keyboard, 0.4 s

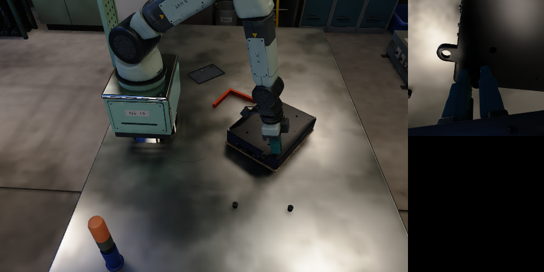R 231 748 693, 25 97 -8, 33 0 94, 14. Camera 831, 0 71 71, 100 1 0

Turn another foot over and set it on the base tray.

> z12
